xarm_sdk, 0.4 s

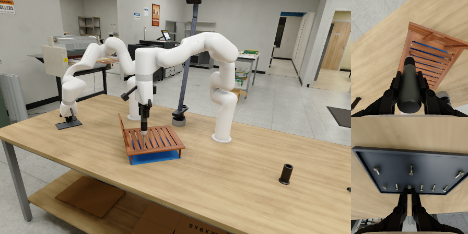R 381 -659 32, -14 -35 -93, 93 -38 0, 8. L 519 34 278, 1 0 -100, -50 -87 0, 32. Camera 1315 540 646, -85 -37 -38, -42 91 5
right.set_servo_cartesian([381.0, -659.3, 31.7, -179.8, 22.0, 67.8])
right.set_gripper_position(75)
left.set_servo_cartesian([519.3, 34.2, 278.2, -179.8, -0.3, -30.0])
left.set_gripper_position(304)

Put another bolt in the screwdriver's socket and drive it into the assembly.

right.set_servo_cartesian([380.7, -659.3, 30.9, -179.8, 22.0, 67.8])
right.set_gripper_position(12)
left.set_servo_cartesian([520.6, 33.9, 277.6, -179.8, -0.3, -30.0])
left.set_gripper_position(0)
